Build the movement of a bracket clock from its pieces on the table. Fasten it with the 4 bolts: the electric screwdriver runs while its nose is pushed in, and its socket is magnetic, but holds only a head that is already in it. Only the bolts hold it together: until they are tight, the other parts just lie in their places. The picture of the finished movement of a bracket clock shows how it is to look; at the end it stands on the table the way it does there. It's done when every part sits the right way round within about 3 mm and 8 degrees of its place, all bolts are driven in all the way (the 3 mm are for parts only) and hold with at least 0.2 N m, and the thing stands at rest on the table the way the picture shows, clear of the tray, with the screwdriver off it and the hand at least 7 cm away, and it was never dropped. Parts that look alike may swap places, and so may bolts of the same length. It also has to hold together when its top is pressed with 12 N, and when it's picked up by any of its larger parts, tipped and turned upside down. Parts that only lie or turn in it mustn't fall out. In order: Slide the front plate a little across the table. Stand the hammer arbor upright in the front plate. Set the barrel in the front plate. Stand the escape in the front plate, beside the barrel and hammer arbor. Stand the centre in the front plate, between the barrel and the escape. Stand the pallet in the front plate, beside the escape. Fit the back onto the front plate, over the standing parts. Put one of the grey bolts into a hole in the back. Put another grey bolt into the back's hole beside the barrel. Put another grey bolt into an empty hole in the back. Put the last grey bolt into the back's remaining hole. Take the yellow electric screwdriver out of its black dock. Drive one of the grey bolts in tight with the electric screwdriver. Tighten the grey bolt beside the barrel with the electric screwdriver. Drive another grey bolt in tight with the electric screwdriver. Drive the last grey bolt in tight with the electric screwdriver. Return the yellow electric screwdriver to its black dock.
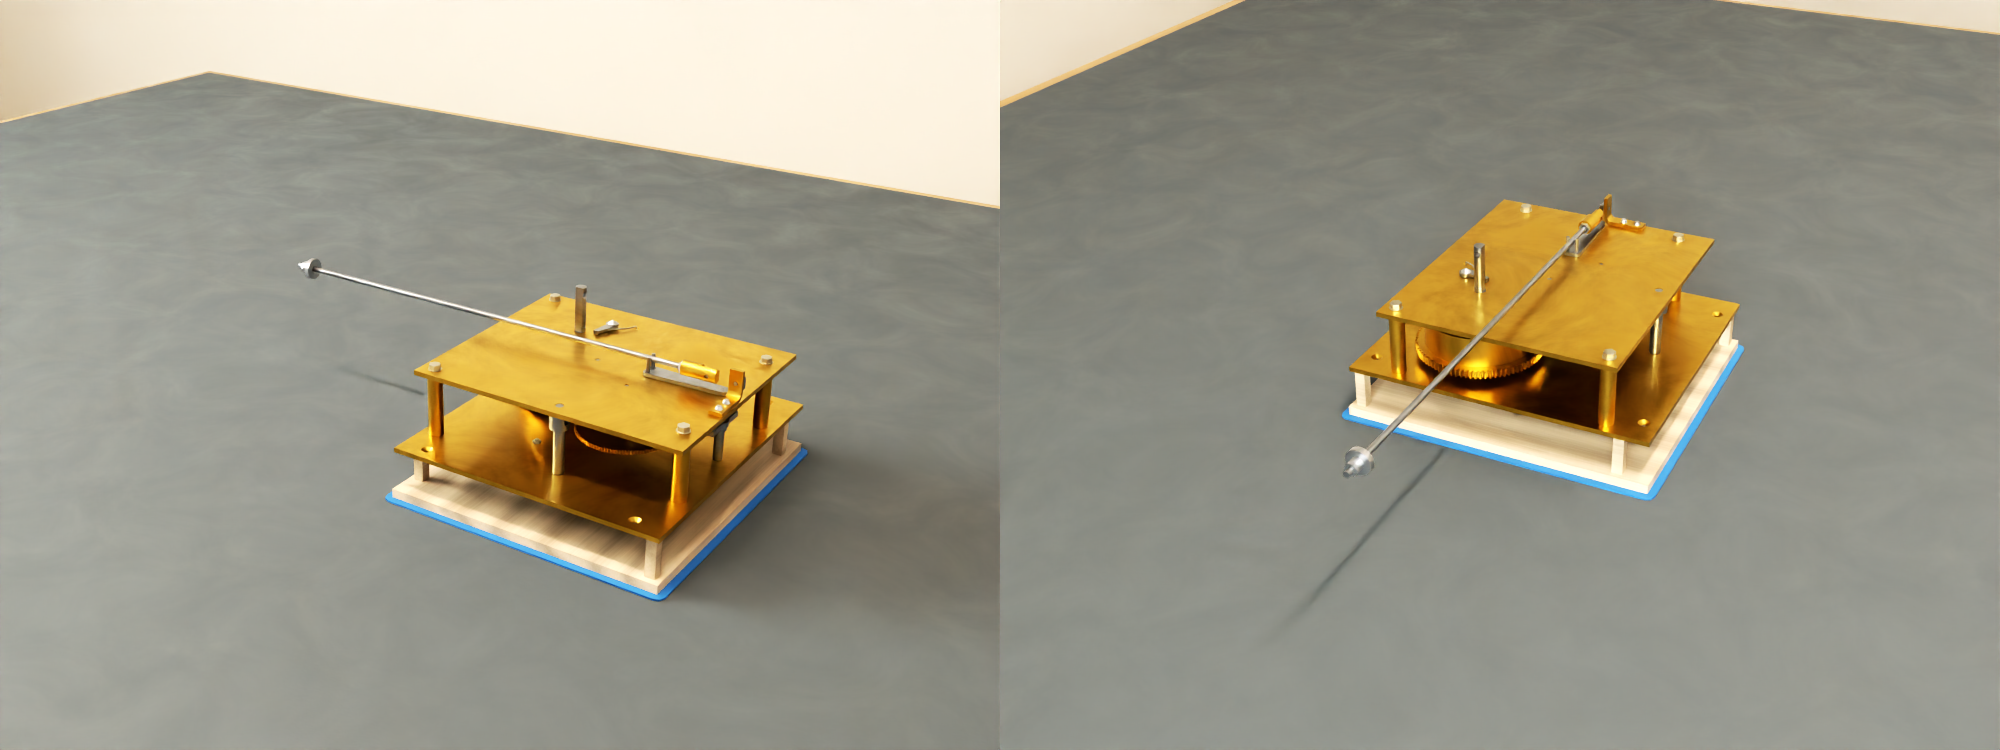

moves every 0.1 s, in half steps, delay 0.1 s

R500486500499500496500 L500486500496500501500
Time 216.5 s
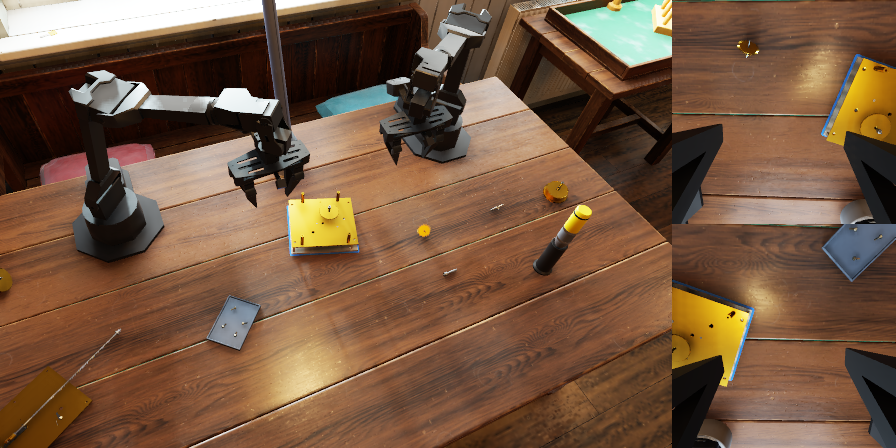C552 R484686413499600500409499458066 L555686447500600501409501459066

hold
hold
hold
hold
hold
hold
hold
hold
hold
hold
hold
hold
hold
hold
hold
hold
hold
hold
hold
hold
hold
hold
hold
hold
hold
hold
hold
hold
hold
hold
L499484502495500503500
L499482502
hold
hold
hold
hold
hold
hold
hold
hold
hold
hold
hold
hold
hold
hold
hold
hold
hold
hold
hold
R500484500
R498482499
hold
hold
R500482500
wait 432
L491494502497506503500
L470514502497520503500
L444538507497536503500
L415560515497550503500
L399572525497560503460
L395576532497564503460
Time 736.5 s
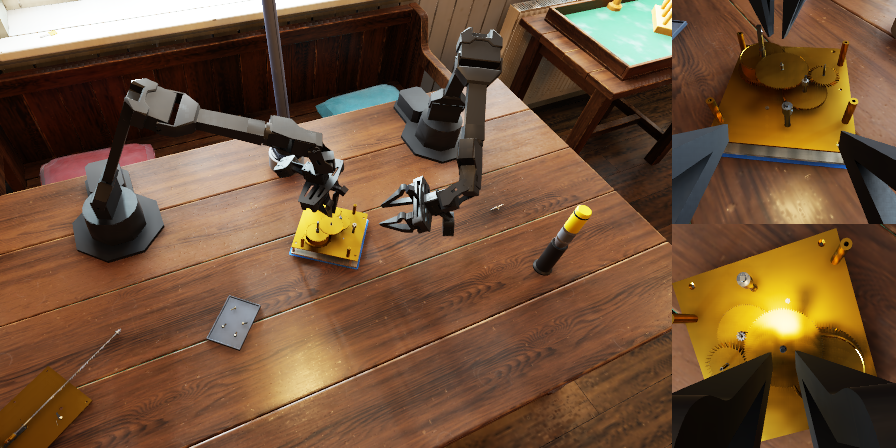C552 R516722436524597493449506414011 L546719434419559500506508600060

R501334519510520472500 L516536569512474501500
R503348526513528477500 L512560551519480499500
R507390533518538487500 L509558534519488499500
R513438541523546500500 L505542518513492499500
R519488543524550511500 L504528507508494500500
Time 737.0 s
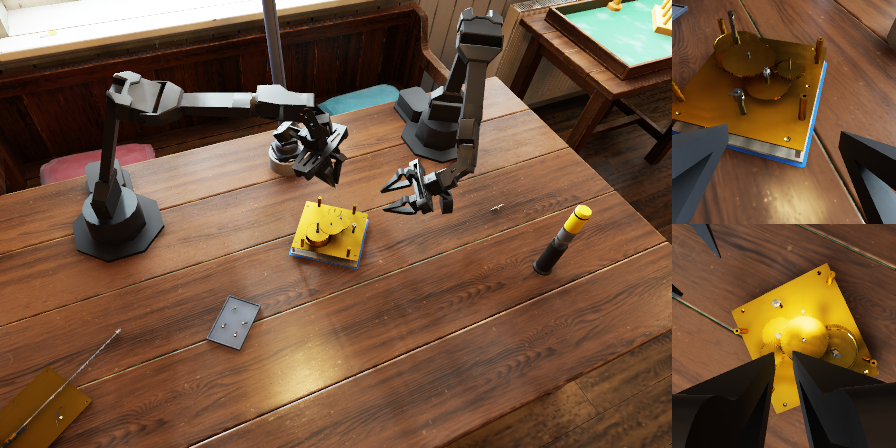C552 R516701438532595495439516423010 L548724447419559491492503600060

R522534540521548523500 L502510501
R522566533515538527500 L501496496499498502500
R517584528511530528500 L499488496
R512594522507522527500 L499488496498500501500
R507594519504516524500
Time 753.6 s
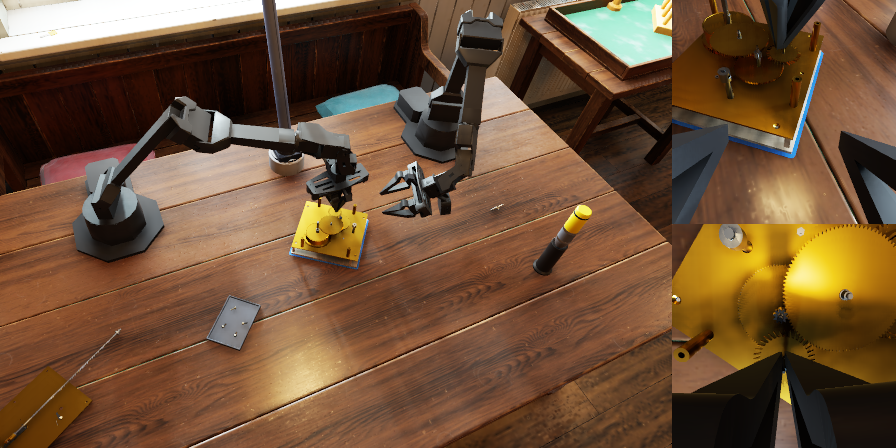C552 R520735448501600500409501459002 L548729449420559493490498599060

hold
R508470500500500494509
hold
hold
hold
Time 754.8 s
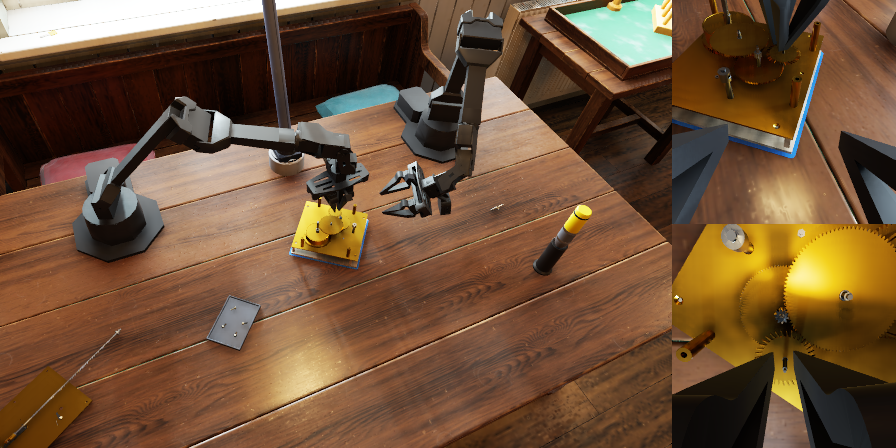C552 R520734448502600500409501459010 L548729449420559493490498599060

hold
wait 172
R506452502 L510476488491498502500
R505418504502500492500 L527456477485500502500
R501392504507490491500 L552434463475500499500
R495384505514472487500 L578412454470498498500
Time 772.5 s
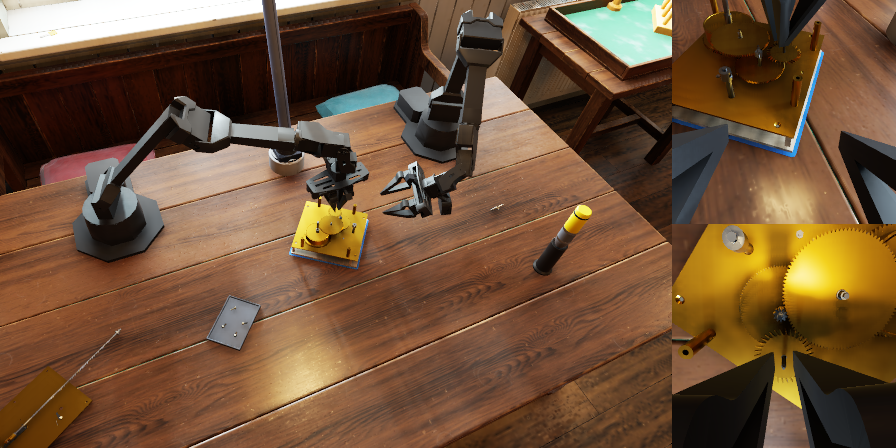C552 R520733448501600500409501459010 L549729449420559493490498599060

R487392501521456483500 L599408453468498495460
R486408498527448477500 L612418459469496493460
R480428496528446475500 L619438468475496493460
R480442498529444471500 L624460475481496493465
R479446502528444468540 L623474483488496492500
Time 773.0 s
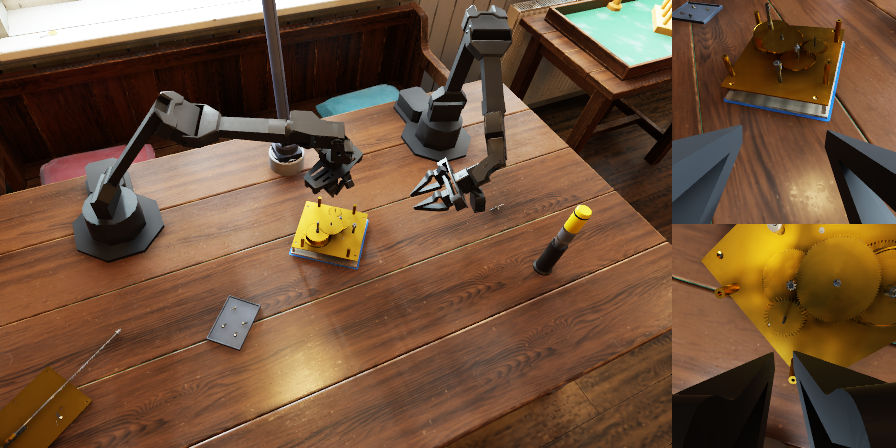C552 R517721449505599514425513435010 L568717441422560482488514598040

R476450504528444466540 L626484490492496491500
R477452502527446462540 L625494498496496491500
R477456500527448458540 L629498506498496491500
R476458497524452453500 L632498511498496491500
R476458495523454450500 L633498515498496493500
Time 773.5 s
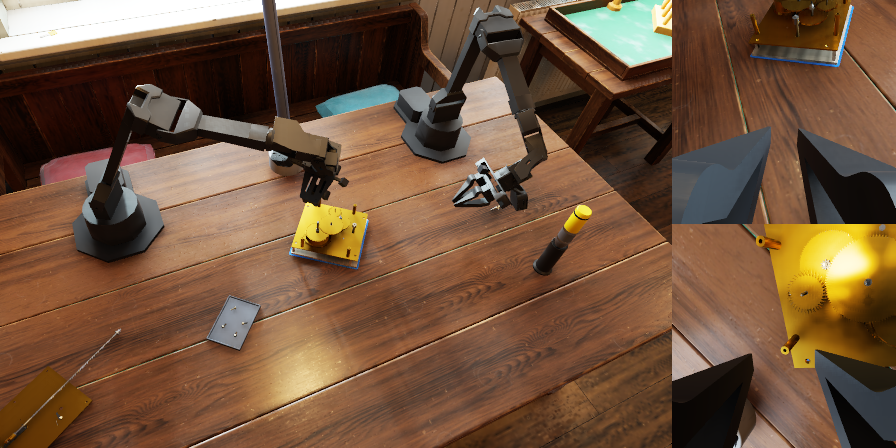C552 R512718449512592536462538416038 L593716441426563478486518597014

R477458493520458445500 L631498523500494494500
R478460490516460442500 L625498529502494494500
R477460485511466439500 L623498537502494494500
R478460483508470436500 L620496545504494495500
R477462477503474432500 L618502552505494495500
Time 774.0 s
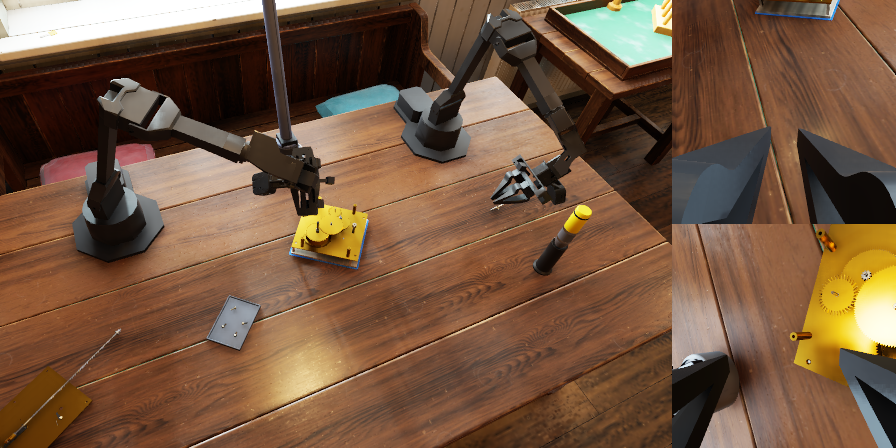C552 R507716447526580554507554416060 L618717446429567476483517597014

R477468471497478430500 L612510559509494498500
R476478462491484431500 L604524565512494503500
R470486452484490431500 L595536567514494510500
R465498446479494436500 L587546568515494513500
R461510441473500440500 L575552571515494515500
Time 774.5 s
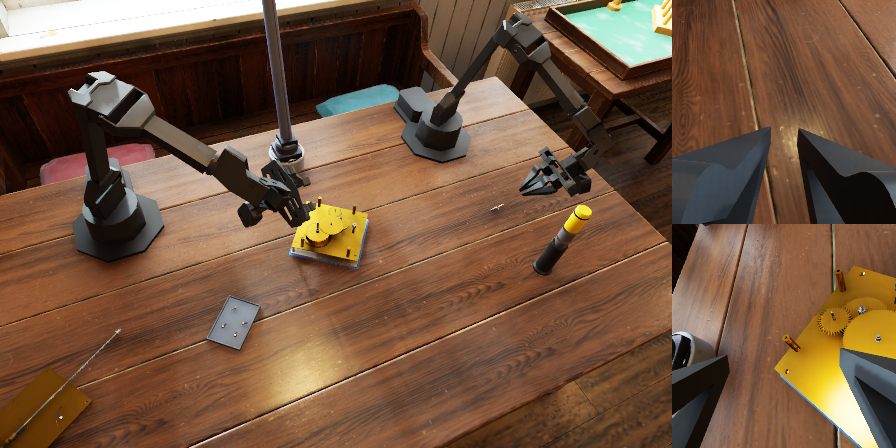C552 R501715442548565559545539420060 L639722458430568478479510597014

R462518445474504453500 L549556562513494514500
R466518453475506464500 L515558544509496513500
R476510466482506476500 L486550521
L468536503499500502500
R496488491 L473520494
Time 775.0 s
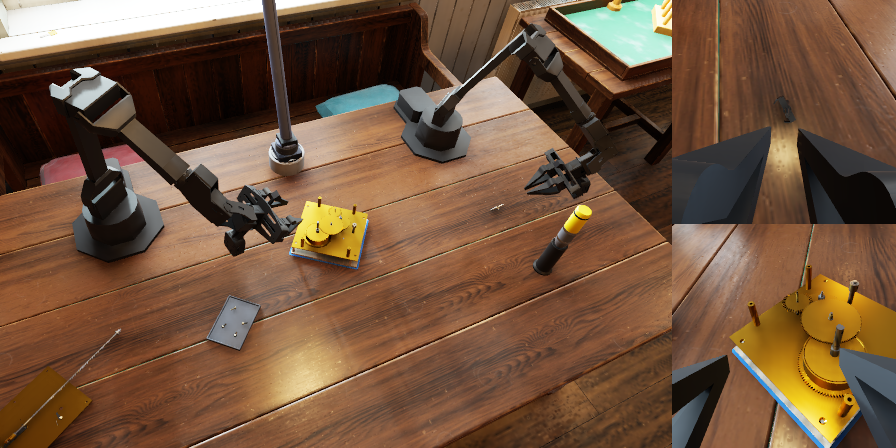C552 R493722432565558549555508417060 L647734469424562481475499597014

R503484497500502494500 L481506493497500497500
L491498493
L499496496499498498500
L501494496
hold
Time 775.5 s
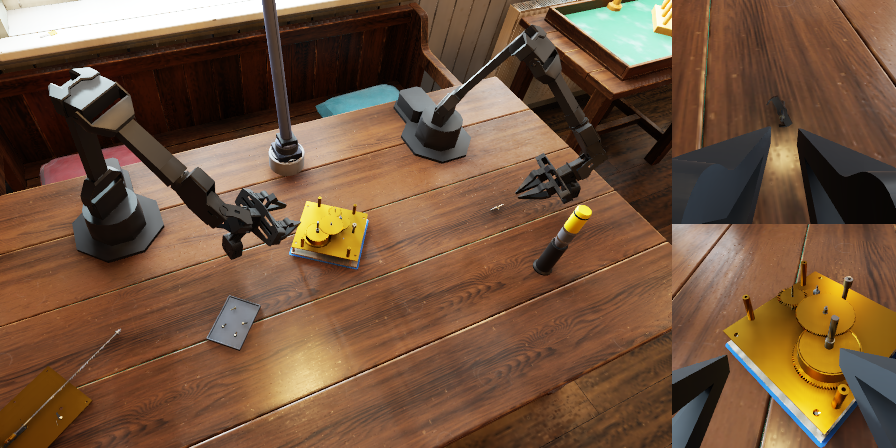C552 R493723431567557548554507416060 L644738469424562481475498597014

hold
L501492496498500499500
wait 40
L497496495
L481508493
L465522490
L454532487498500501500
L452532484
L458528486499500502500
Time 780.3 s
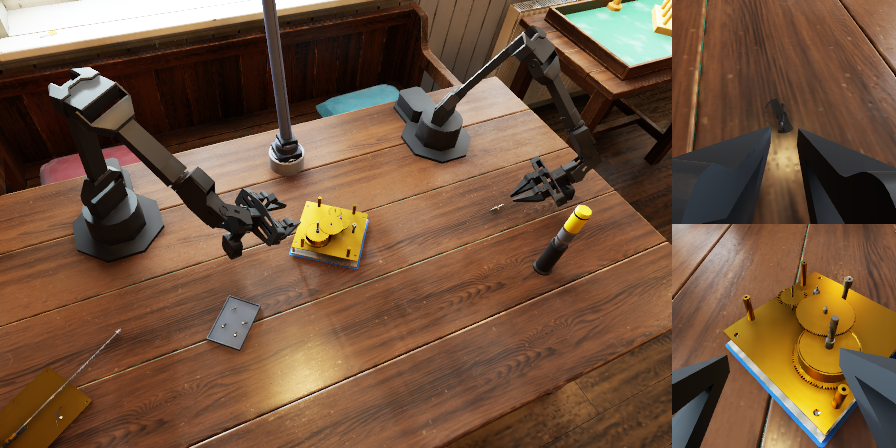C552 R493723431567557548554507416060 L640741468424562481474498597014

L467520491
L479512494500500500500
L491502495
L500494494499500498500
L504488495497500497500
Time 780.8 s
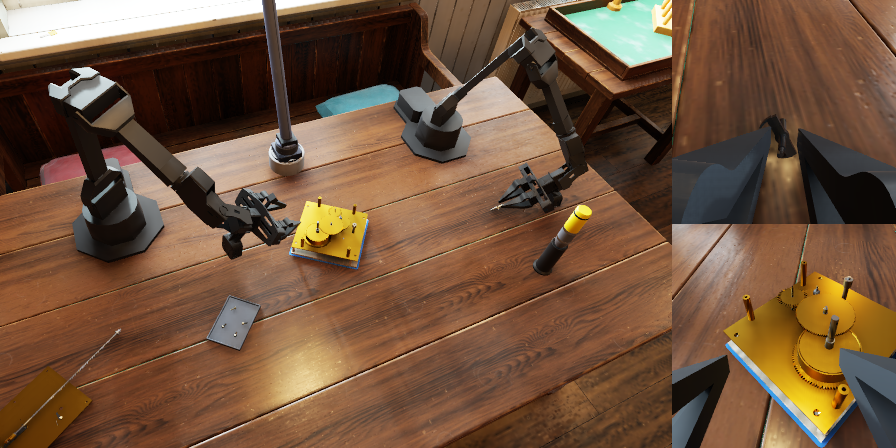C552 R493723431567557548554507416060 L634745467423562482475497597014

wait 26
L502490494498498499500
L502492494498498501500
L502494494
hold
L503492497498500499500
L505488495497500497500
hold
hold
hold
hold
hold
hold
L503494497498500499500
L501498496500500500500
L501500498
hold
L503494497
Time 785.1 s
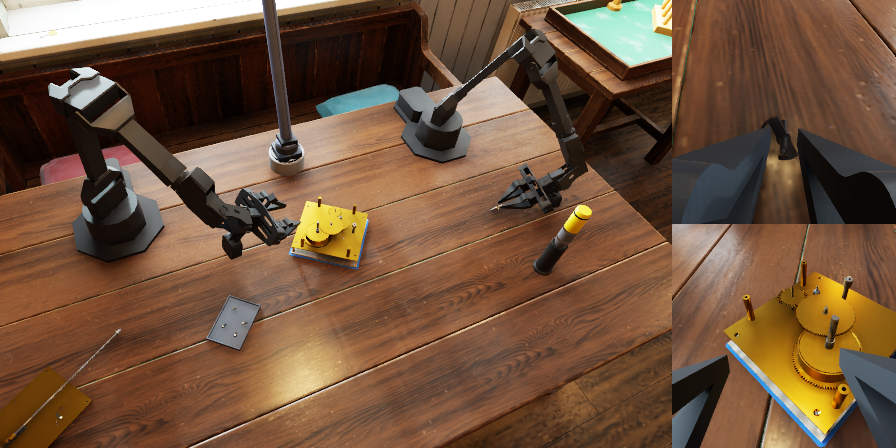C552 R493723431567557548554507416060 L634745467423561481474497597014

L504490495499500498500
hold
L504488495
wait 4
L504490495
L504494495498500499500
L501496496
hold
hold
L504492495
hold
L504490493
hold
hold
L504492495497500497500
hold
hold
hold
L504492495497500497496
hold
L504492495497500497496
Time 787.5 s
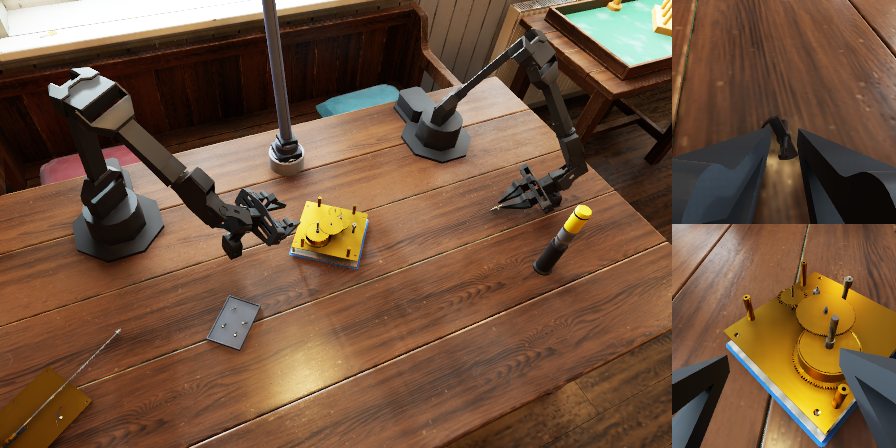C552 R493723431567557548554507416060 L634745467423561481474496596014

L504492495497500497497
hold
L504492495498500499497
hold
hold
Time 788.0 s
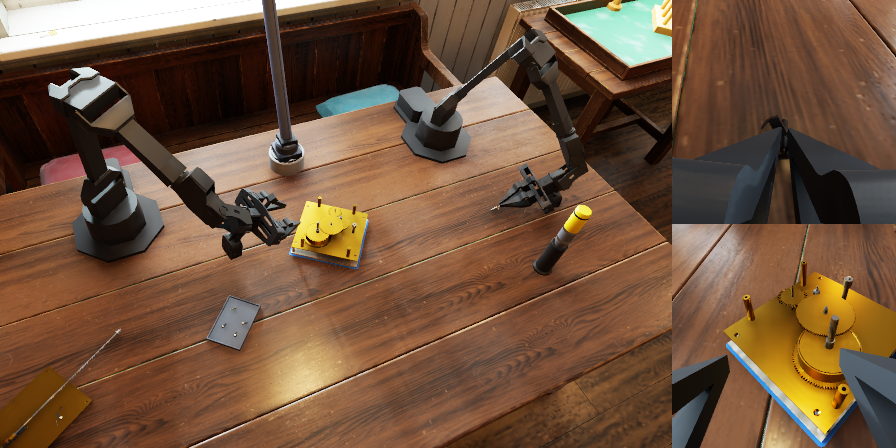C552 R493723431567557548554507416060 L634745467423561481474496596003

hold
hold
L504492495497500497505
hold
hold
hold
hold
hold
L504492495
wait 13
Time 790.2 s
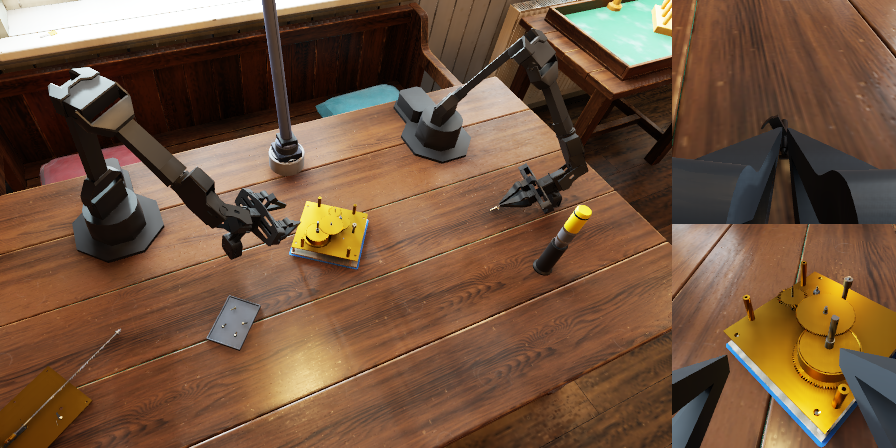C552 R493723431567557548554507416060 L634745467423561481474496596002

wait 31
L504488495
L504464493
L503434488495502495500
L485408471498512485500
L462398452502524471500
L431408435505536462500
L411424425504544455500
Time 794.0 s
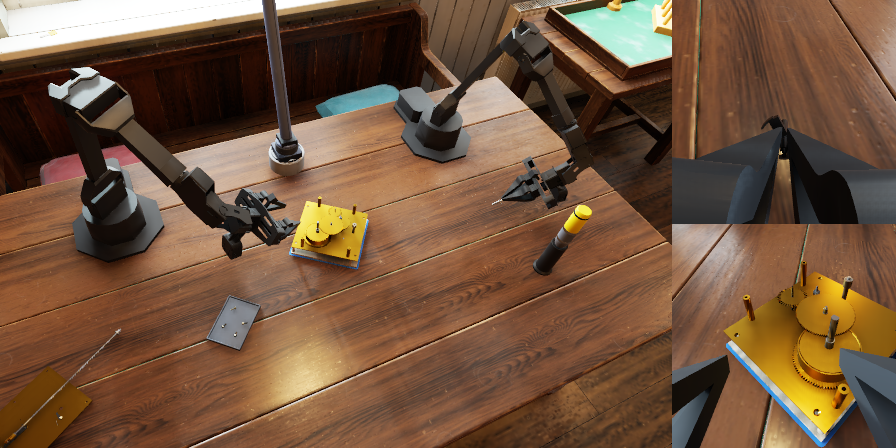C552 R493723431567557548554507416060 L631735463426566488479494598002

L401438424503546453500
L398448427501544452500
L394456434499540454500
L388462441496538457500
L384462446491536458500
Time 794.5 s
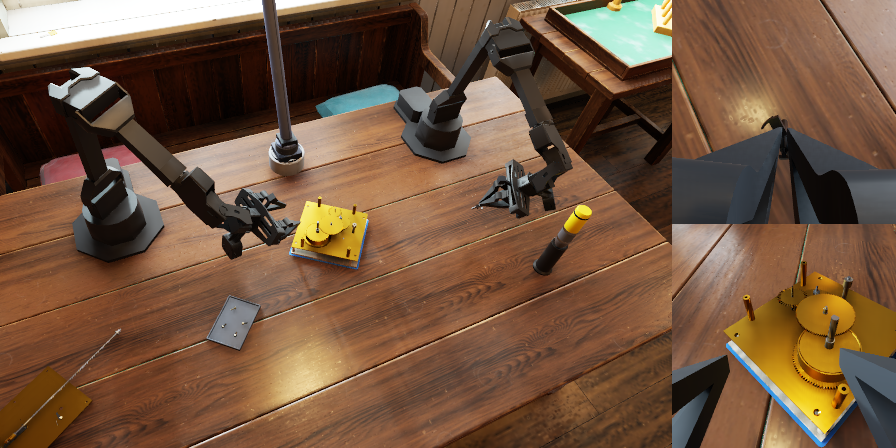C552 R493723431567557548554507416060 L610728451448584513507489599002

L383462452488534461500
L380458460483532464500
L379456465480530467500
L378454469475530470500
L377454471474528474500
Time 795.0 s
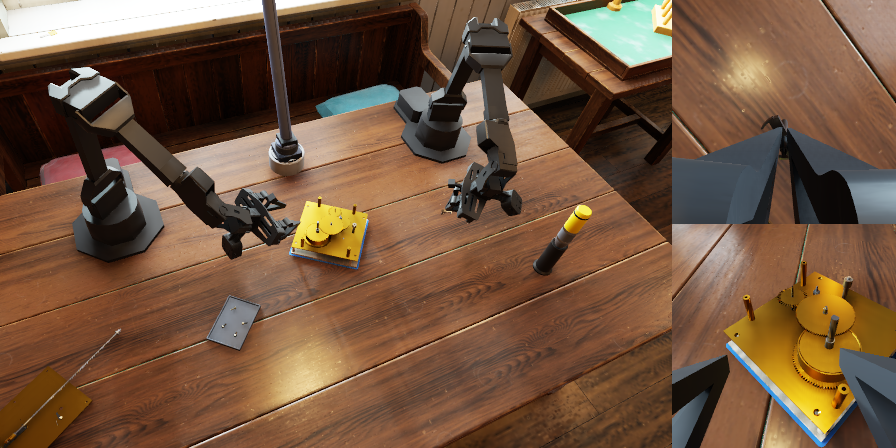C552 R493723431567557548554507416060 L585725444474595519526488596002

L376454477471526477500
L373454487470524481500
L370454496469524485500
L367454506470524487500
L368460512472524490500
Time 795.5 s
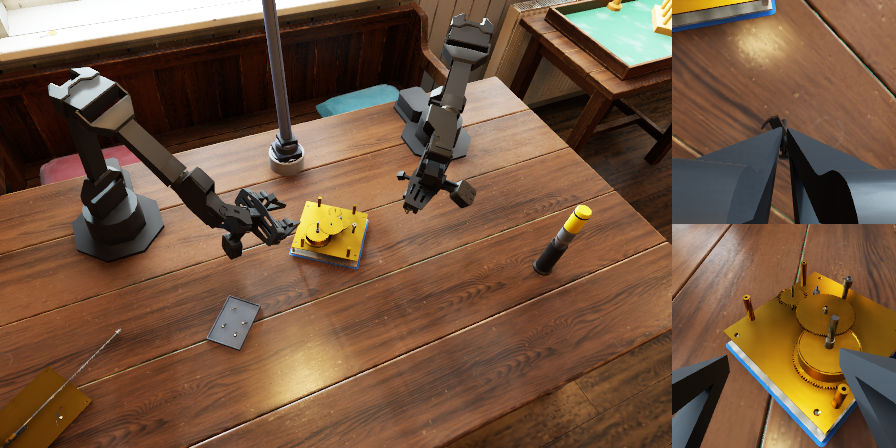C552 R493723431567557548554507416060 L560722442492599510541495591002

L368468518474522490500
L368472527473522492500
L365476534475522493500
L368484541476522495500
L373492545478520498500
